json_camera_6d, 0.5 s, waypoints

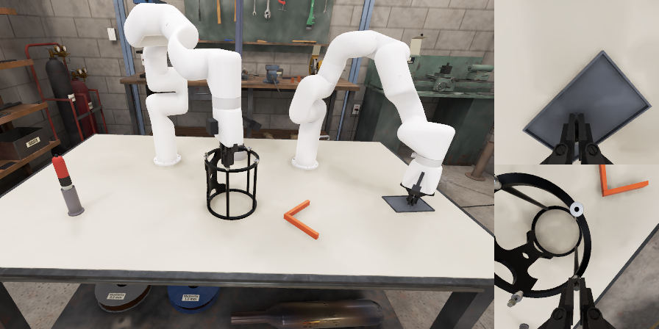R -58 -22 741, -2 89 46, 50 41 -76, 7. L 616 126 940, -3 88 47, -76 -32 56, 4. Camera 559, 3 -88 -46
{"right": {"position": [-0.058, -0.022, 0.741], "rotation": [0.867, -0.211, 0.451, 0.497, 0.411, -0.764], "gripper": 0.007}, "left": {"position": [0.616, 0.126, 0.940], "rotation": [-0.648, 0.340, -0.682, -0.761, -0.322, 0.563], "gripper": 0.004}}

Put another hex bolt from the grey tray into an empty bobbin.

{"right": {"position": [-0.058, -0.022, 0.741], "rotation": [0.867, -0.211, 0.451, 0.498, 0.411, -0.764], "gripper": 0.022}, "left": {"position": [0.616, 0.127, 0.940], "rotation": [-0.648, 0.340, -0.682, -0.762, -0.323, 0.562], "gripper": 0.003}}
